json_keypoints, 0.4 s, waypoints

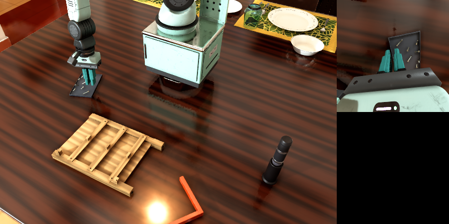R 267 -277 55, 13 5 -99, 34 -94 0, 12. Camera 919 451 813, -61 -34 -71, -49 87 0
{"arm": {"points": [251.9, -283.1, 173.6, 261.9, -262.2, 54.8, 272.9, -292.1, 54.7]}}

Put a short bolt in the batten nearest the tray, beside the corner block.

{"arm": {"points": [178.9, -348.3, 173.0, 236.7, -314.1, 72.4, 246.0, -344.5, 72.4]}}
